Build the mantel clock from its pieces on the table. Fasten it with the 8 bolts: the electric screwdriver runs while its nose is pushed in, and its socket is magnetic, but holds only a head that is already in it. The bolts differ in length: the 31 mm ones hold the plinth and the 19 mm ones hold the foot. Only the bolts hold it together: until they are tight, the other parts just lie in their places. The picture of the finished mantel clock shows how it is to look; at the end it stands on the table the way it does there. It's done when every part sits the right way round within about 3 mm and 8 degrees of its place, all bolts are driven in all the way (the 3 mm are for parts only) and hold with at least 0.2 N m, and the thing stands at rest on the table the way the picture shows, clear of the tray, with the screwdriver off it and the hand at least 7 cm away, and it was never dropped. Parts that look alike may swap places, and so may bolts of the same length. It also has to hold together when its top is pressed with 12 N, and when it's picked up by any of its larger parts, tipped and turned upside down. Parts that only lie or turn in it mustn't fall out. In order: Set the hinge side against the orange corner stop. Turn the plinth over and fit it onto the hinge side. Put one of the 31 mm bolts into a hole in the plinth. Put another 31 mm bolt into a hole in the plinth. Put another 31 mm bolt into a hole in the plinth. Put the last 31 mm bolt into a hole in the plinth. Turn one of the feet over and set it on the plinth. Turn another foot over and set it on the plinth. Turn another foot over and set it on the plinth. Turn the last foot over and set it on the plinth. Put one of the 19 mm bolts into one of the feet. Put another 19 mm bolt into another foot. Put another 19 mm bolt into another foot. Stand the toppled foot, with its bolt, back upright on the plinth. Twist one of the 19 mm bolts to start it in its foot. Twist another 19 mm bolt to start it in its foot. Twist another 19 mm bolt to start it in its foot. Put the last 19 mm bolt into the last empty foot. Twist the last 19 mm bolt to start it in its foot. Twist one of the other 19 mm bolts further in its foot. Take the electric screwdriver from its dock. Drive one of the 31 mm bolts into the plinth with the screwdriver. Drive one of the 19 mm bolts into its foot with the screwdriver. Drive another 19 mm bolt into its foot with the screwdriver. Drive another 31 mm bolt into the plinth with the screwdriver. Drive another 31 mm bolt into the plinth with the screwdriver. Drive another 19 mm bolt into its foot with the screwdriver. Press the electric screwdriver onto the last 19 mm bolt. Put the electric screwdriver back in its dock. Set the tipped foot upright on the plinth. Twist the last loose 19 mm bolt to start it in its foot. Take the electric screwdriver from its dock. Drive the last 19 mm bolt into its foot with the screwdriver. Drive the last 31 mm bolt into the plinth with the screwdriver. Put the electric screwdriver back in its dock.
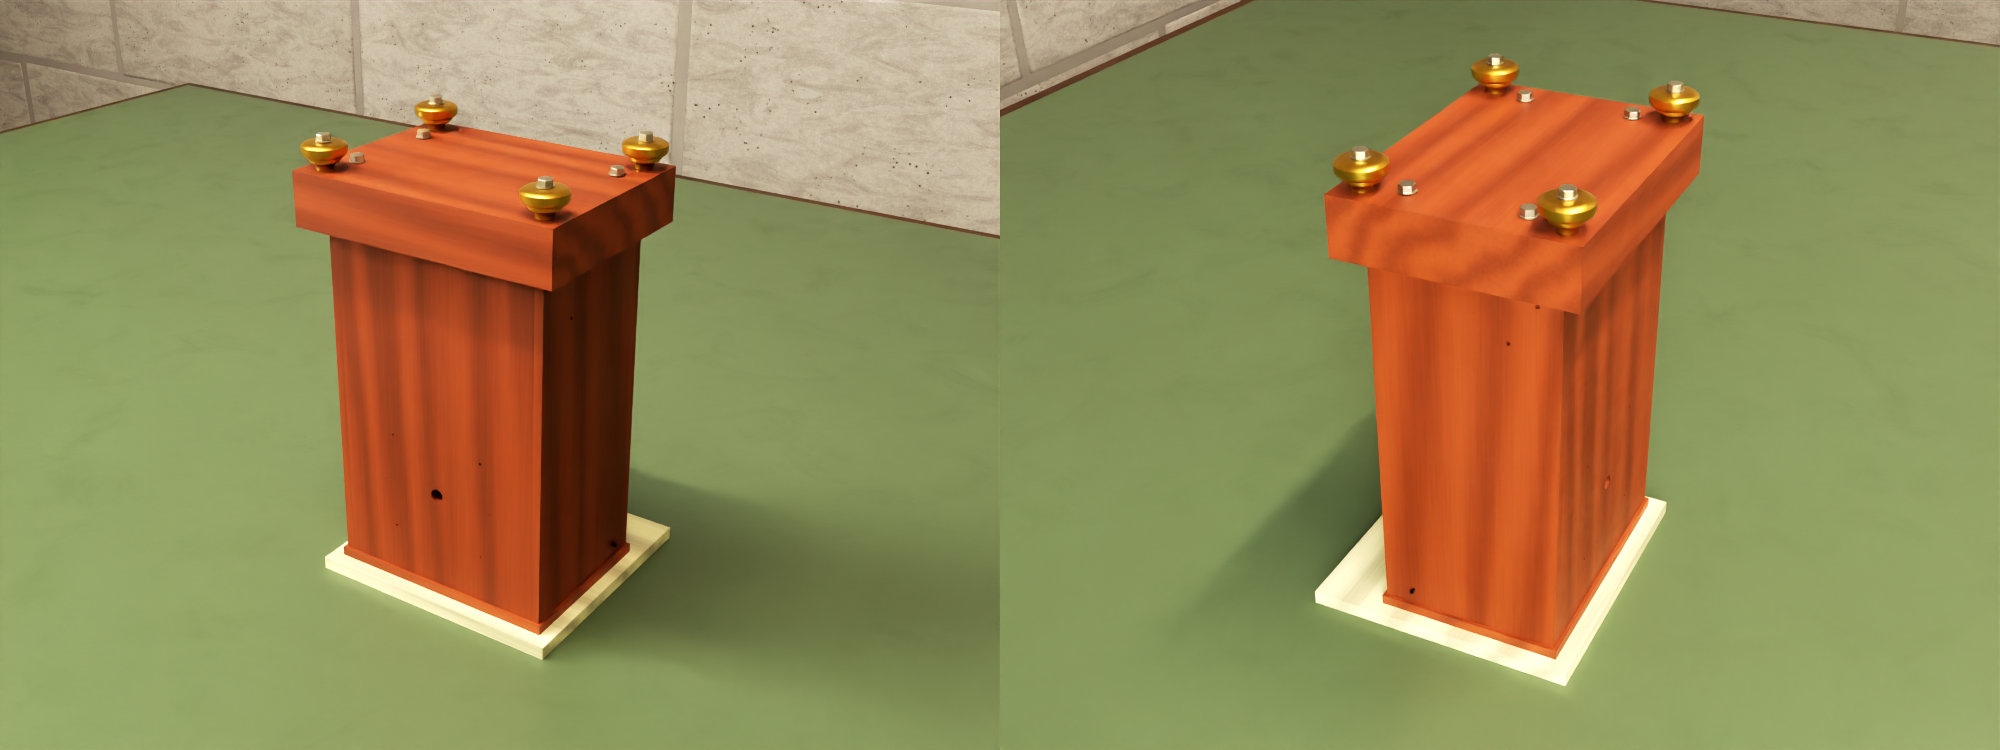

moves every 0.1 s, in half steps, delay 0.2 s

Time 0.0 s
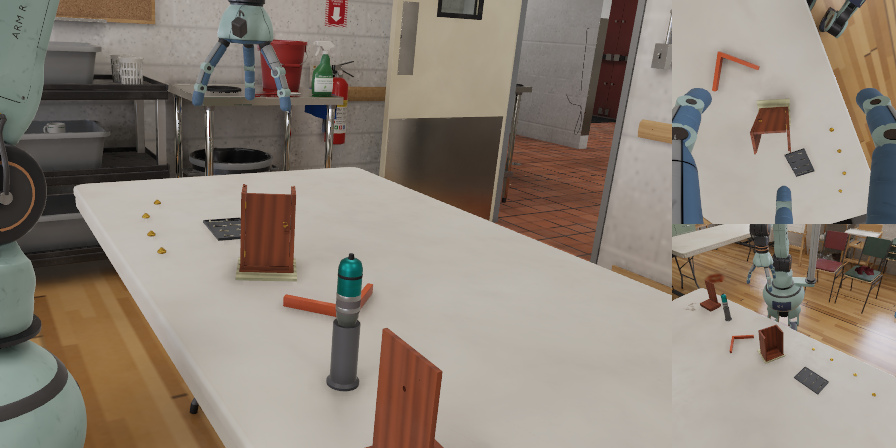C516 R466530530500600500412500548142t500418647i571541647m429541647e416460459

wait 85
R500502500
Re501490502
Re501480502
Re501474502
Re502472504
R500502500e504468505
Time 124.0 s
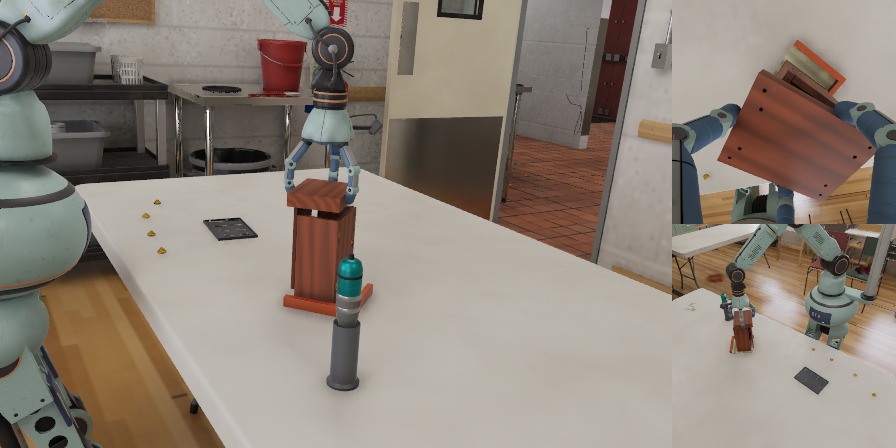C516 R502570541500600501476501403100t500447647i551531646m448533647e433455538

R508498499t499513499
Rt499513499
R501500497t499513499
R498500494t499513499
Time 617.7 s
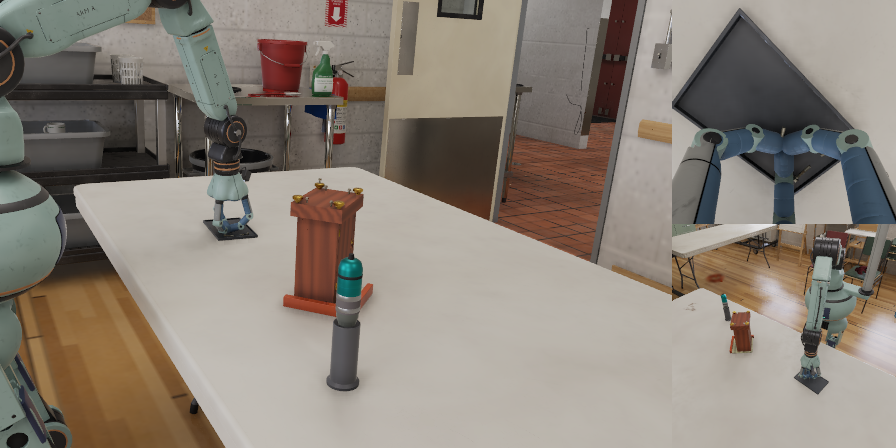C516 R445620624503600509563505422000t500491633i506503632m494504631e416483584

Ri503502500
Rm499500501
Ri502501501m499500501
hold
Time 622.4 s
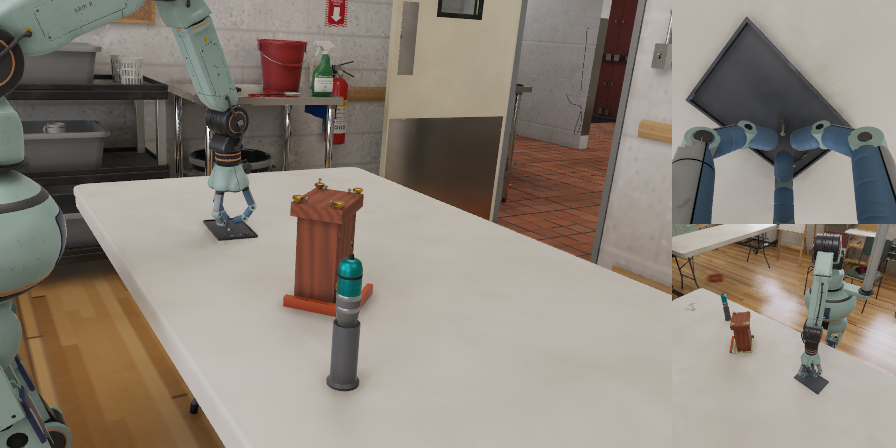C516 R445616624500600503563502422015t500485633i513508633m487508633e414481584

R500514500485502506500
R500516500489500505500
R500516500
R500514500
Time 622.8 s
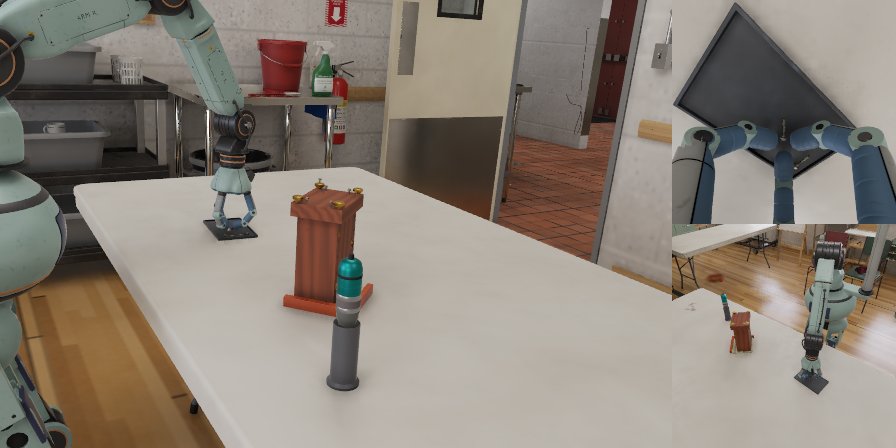C516 R445619623496600492562496422015t500485633i513508633m487508633e415487587

R500508500
R500504500
hold
R500502500t500499501
Ri501500501
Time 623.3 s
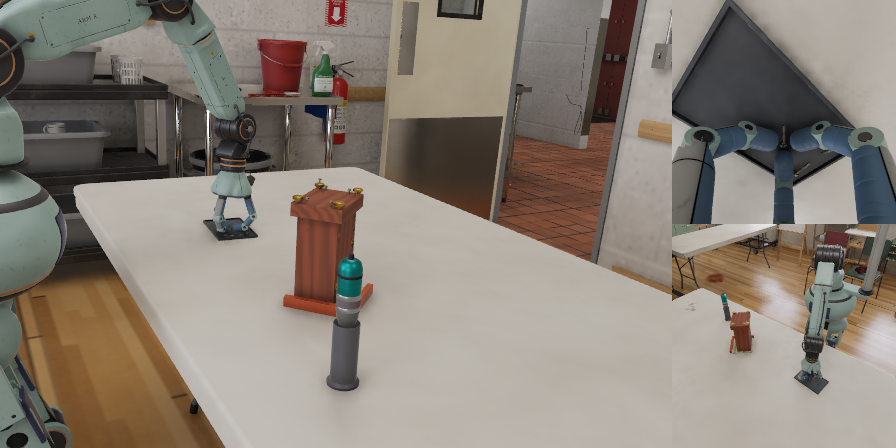C516 R445621623496600491563496422014t500485632i513507632m487508633e415489588

Rt500498501
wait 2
Rt500501501i499499501m503499500
Rt500504501i497498501m505497500
Ri496498501
Rt500504500i496498500m505497499
R500500500t500504500i496498500m505497499
Rt500504500i496497500m505497499
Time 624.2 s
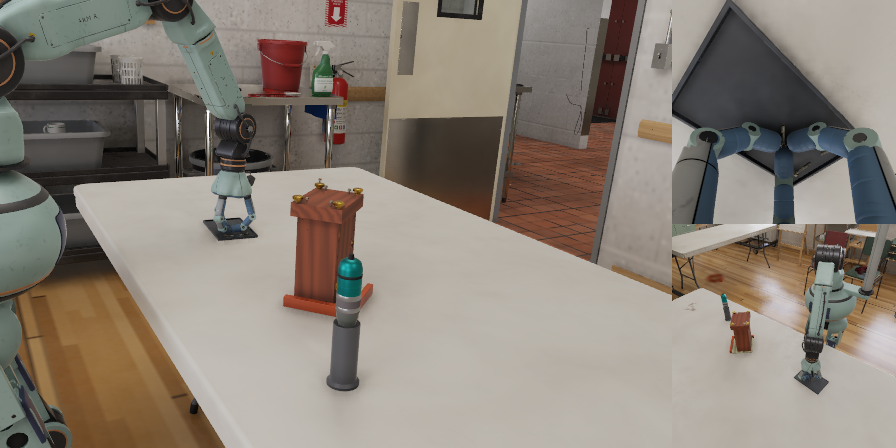C516 R445621624496600491563496422005t500489632i509505632m491505633e415489588

R500502500t500499500i500499500m501500500
Rt500501498i497498497m503498497
R500502500t500503496i495497495m506497494
R500500500t500505497i494497495m507496494
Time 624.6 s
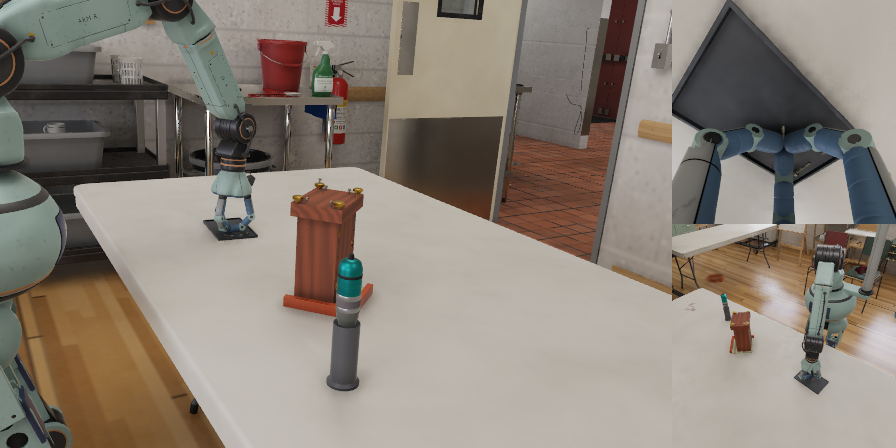C516 R445621623496600491563496422002t500490632i508504632m493504633e415489588

hold
Rm506497496
hold
hold
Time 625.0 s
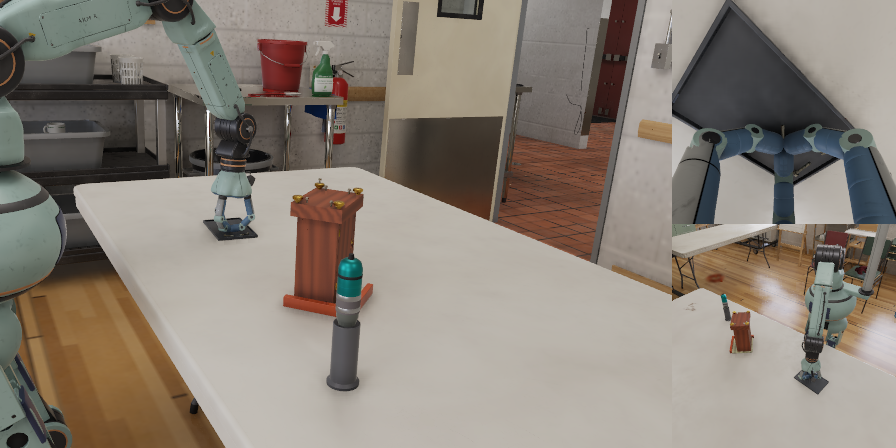C516 R445621623496600491563496422001t500491632i507504632m493504632e415489588

hold
R500498500
R503490501507500497500
R505484502515500494500
R505490502520500491500
R507500501523500492500
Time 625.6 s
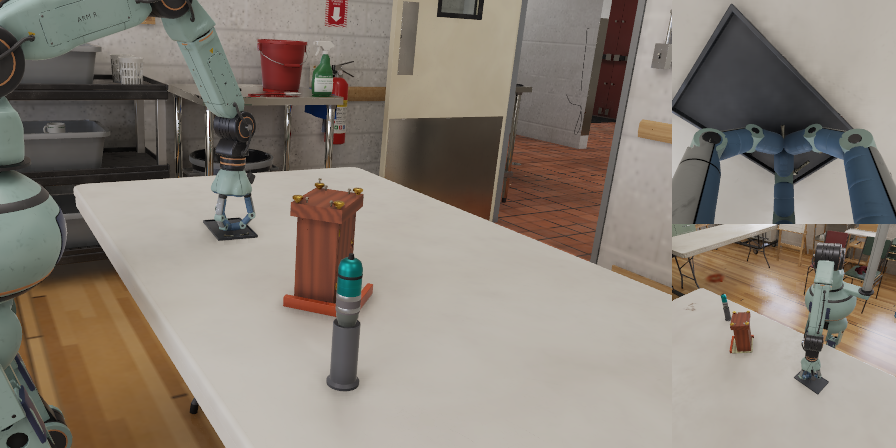C516 R446619624499600497562498422001t500491632i507504632m494504632e415485586

R506510499515500496500
R504514500507500497500t500503498i496498497m504497497
Rt500501499i499499499m501499499
Rt500499500i501501500m499501500
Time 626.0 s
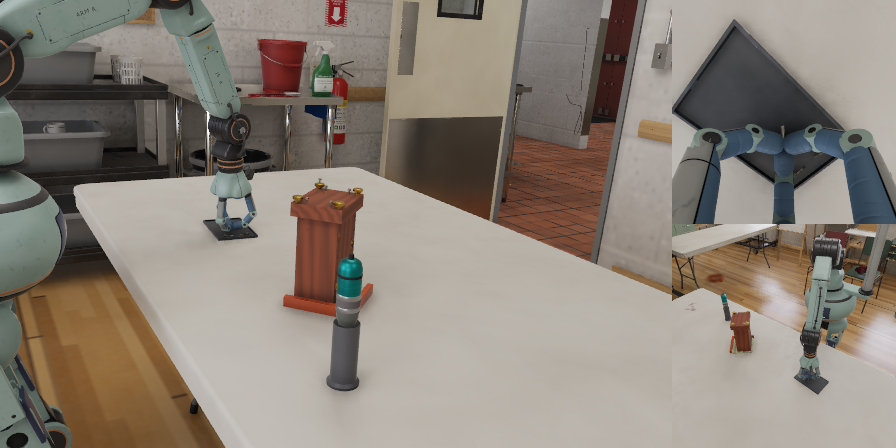C516 R447620624503600508562505422001t500491632i507504632m493504632e416483584

Rt500497500i502501500m498501500
Rt500498500m498501500
Rm497502500
R498498501
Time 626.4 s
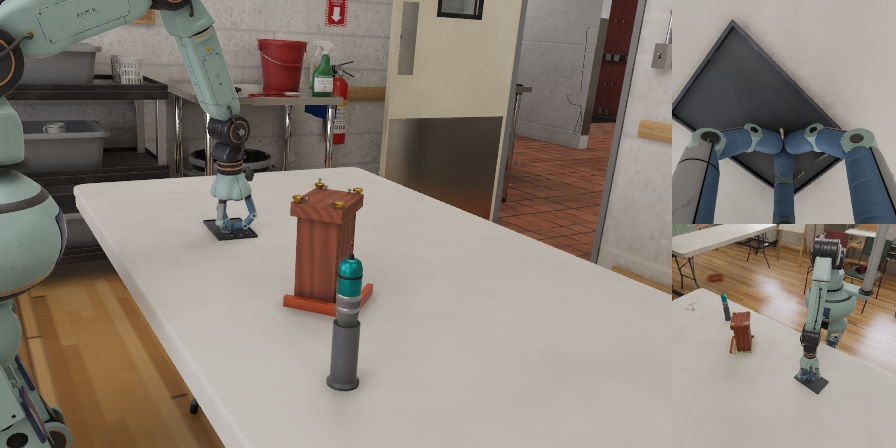C516 R447620624503600508562505422004t500489632i509505632m492504632e416484584

Ri501501501
Rt500499501
R501502502
hold
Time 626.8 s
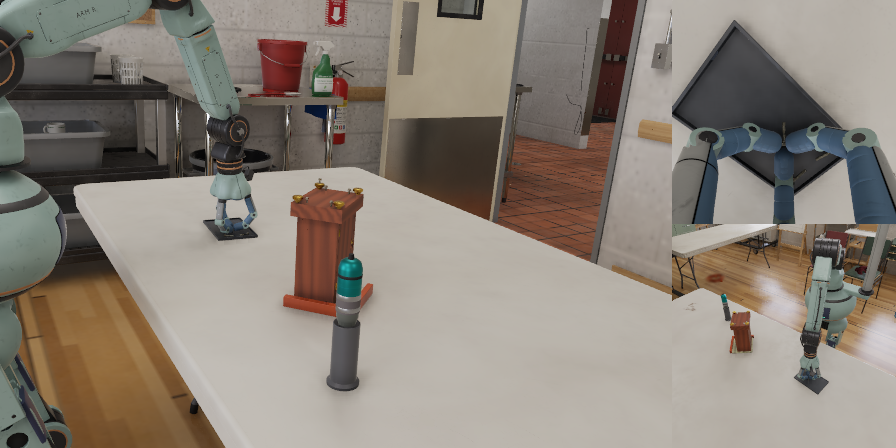C516 R447620625503600508562505422007t500489632i510506632m490506632e416483584

R500502500
hold
R500502500
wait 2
Rm500500501
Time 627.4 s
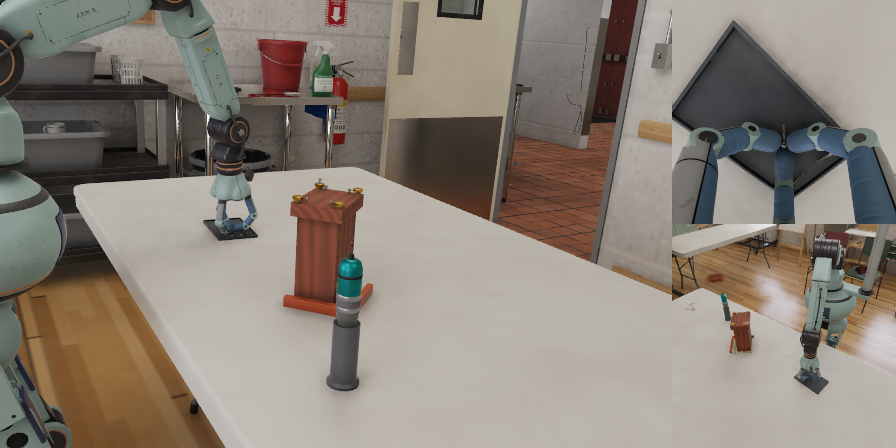C516 R447621625503600508562505422007t500488633i510506633m490506632e416484585

hold
hold
Rm499500501
R500502500
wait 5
R500502500
hold
Rm498501502
hold
Rt500505500i496497500m503498501
Rm504498501
Rt500505500i496497500
Rt500501499i499500499m501500500
Rt500502498i496498497m503498497
R500502500t500504496i494497494m506497495
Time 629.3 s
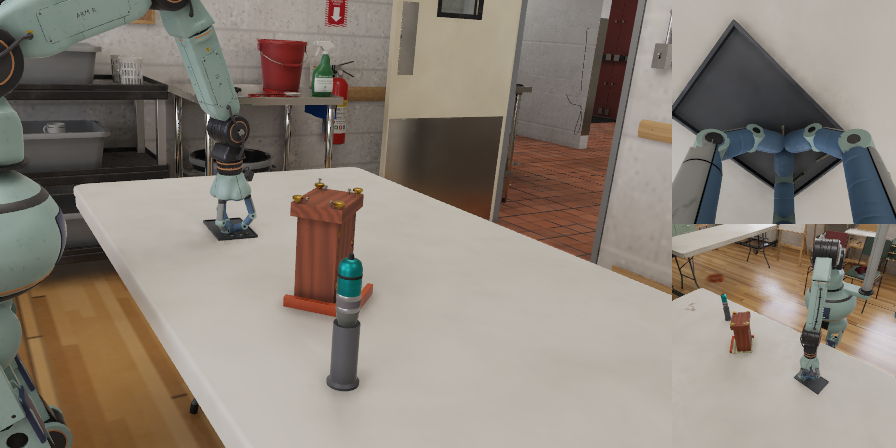C516 R447620625503600508562505422001t500492633i508504633m492505633e416484585

Rt500505496i493496494m506496494
Rt500503498i495497496m505497496
Rt500504498i494497496m506497496
hold
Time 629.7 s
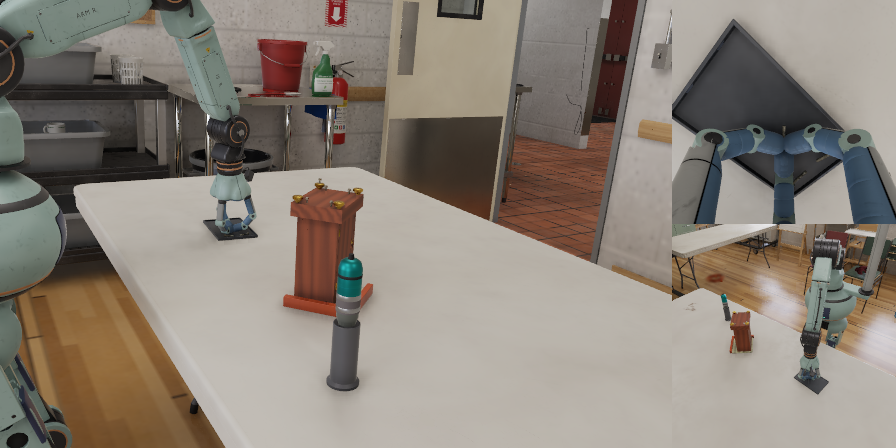C516 R447621625503600508562505422000t500492632i507504632m493504632e416484585

Rt500504497
Rm506496495
hold
hold
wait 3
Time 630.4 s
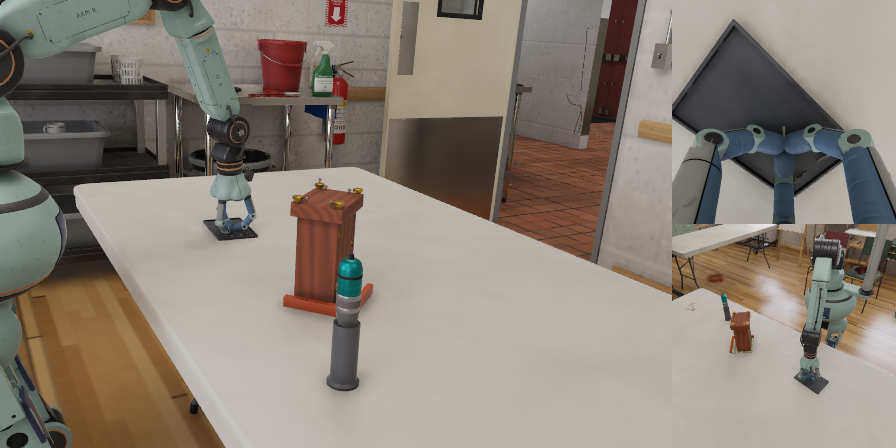C516 R447621625503600508562505422000t500492632i507504632m493504632e416484585

hold
R500500500
R500496500
R500490500
R500486500i493497495
R500482500m506497496
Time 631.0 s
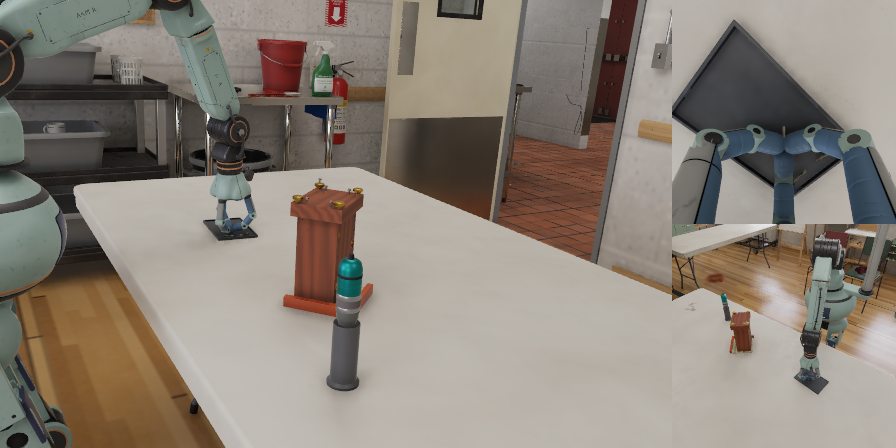C516 R447620625503600508562505422000t500492632i507504632m493504632e416483584

R500480500
R500486500
hold
hold
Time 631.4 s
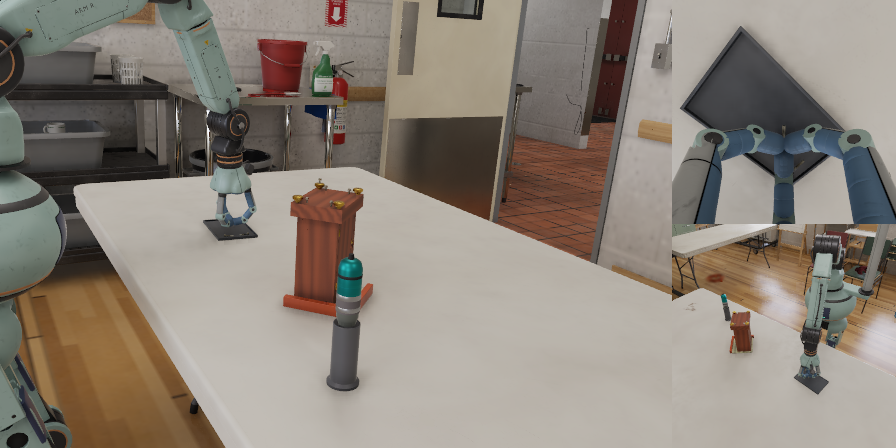C516 R447616625503600508562505422000t500492632i507504632m493504632e415480583

Rt500504498
hold
hold
hold
hold
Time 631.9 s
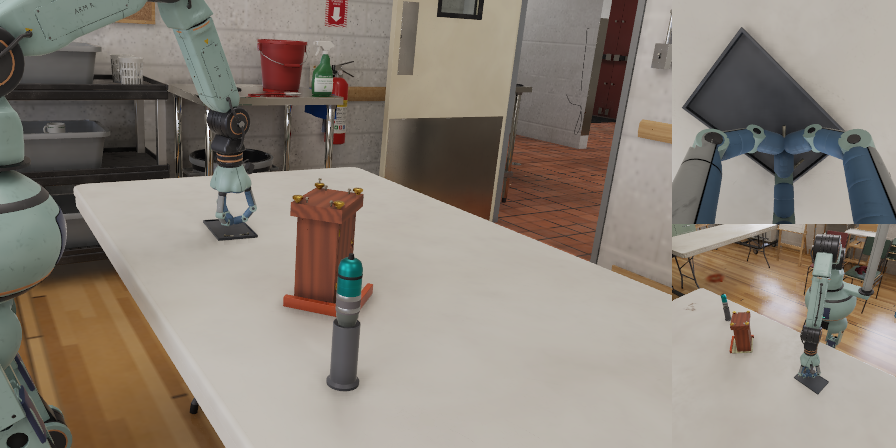C516 R447616625503600508562505422000t500492632i507504632m493504632e415480583

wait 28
Rm507498496
hold
hold
hold
hold
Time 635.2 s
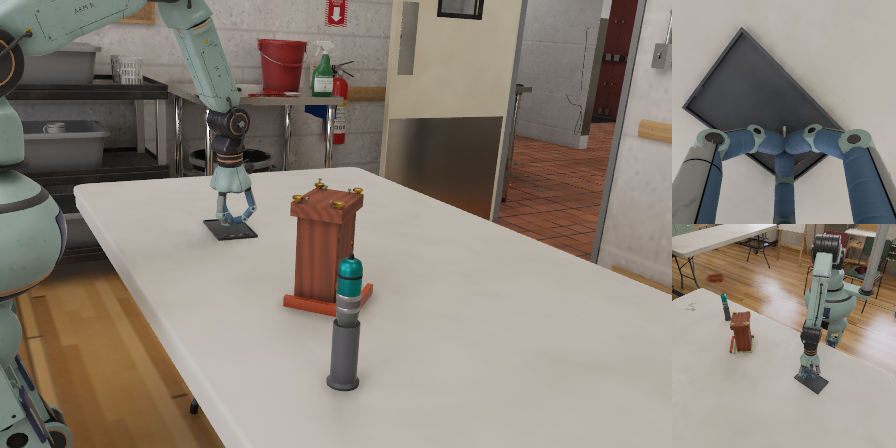C516 R447616625503600508562505422000t500492632i507504633m493505632e415480583

Rm506497496
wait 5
Ri492497494
hold
hold
hold
R501492497500504500500
